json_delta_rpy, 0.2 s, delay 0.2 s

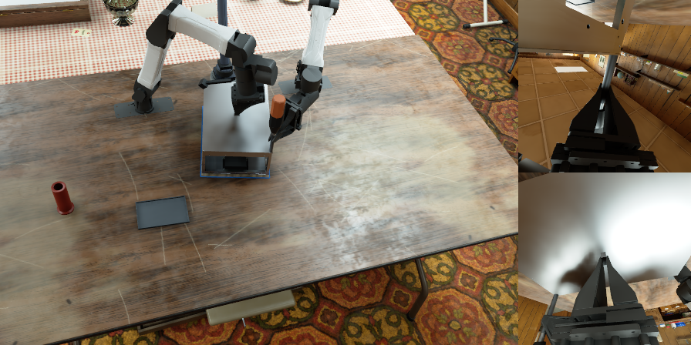R 275 -34 898, 1 19 -98, -97 25 4, 7. L 444 27 935, 59 -81 -9, 81 59 -1, 10. Camera 1401 -410 2071, -58 25 -78, 29 95 9

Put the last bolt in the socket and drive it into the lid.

{"right": {"position": {"x": 0.0, "y": -1.0, "z": -2.0}, "rotation": {"roll": -0.3, "pitch": 0.2, "yaw": -0.1}, "grip": 0.30}, "left": {"position": {"x": 1.0, "y": -1.7, "z": 3.8}, "rotation": {"roll": -0.5, "pitch": -0.8, "yaw": 0.2}, "grip": 0.46}}
